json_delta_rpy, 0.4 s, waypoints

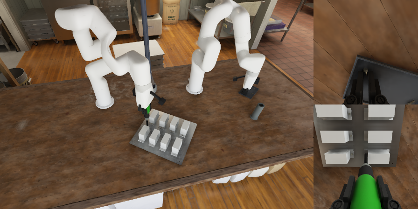R 369 -86 962, 3 5 -100, 79 -61 -1, 34. L 190 667 789, 3 4 -100, -81 59 0, 8. Camera 989 -172 1624, -68 16 -71, 22 98 0

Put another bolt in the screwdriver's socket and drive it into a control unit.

{"right": {"position": {"x": -2.5, "y": -0.9, "z": 0.5}, "rotation": {"roll": 0.0, "pitch": -0.3, "yaw": 0.1}, "grip": 0.00}, "left": {"position": {"x": 0.0, "y": -0.1, "z": 0.1}, "rotation": {"roll": 0.1, "pitch": -0.1, "yaw": 0.2}, "grip": 0.10}}
